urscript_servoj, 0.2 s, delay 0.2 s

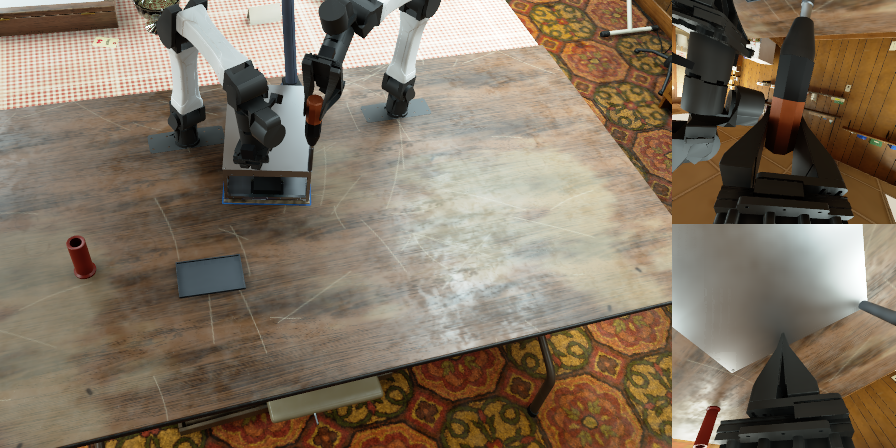R joints 23 2 98 73 85 52, 301 -144 900, 7 12 -99, 48 87 14, 0. L joints 58 -4 92 24 111 8, 347 -48 1066, 76 -54 -35, 58 82 0, 34. Camera 1401 -410 2071, -58 25 -78, 29 95 9
servoj([0.3999, 0.0408, 1.7183, 1.2703, 1.4851, 0.9126]) # right
rq_move(255) # right
servoj([1.0036, -0.0651, 1.6086, 0.4119, 1.9324, 0.1372]) # left
rq_move(140) # left

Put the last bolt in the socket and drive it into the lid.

servoj([0.3999, 0.0387, 1.7342, 1.2556, 1.4851, 0.9123]) # right
rq_move(174) # left
